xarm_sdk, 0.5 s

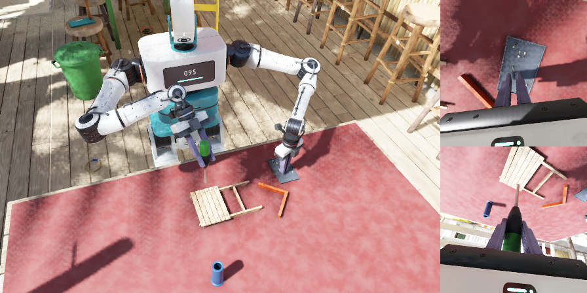R 465 -30 289, 60 23 -76, -34 94 1, 35. L 398 349 30, 0 -1 -100, -38 92 0, 11. Base. Camera 1231 -249 1186, -66 23 -72, 32 95 1
right.set_servo_cartesian([464.5, -29.8, 289.1, 179.3, 40.2, -160.4])
right.set_gripper_position(232)
left.set_servo_cartesian([397.9, 349.1, 30.5, -179.8, -0.3, -157.5])
left.set_gripper_position(75)
base.move(0.0, 0.0, 0.0)

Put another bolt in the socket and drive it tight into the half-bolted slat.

right.set_servo_cartesian([464.1, -29.9, 290.1, 179.3, 40.2, -160.4])
right.set_gripper_position(0)
left.set_servo_cartesian([388.9, 347.5, 17.0, -179.8, 0.0, -152.5])
base.move(-0.2, 0.0, 0.0)
